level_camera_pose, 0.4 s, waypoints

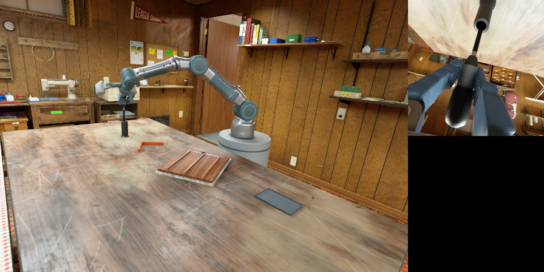R -492 233 1409, -42 64 64, -84 0 -54, 30. Base. Camera 1213, 2 28 96, 100 -7 0
R377558602458564564416500446030 B500500500

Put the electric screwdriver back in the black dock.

R377560602458564564416500446021
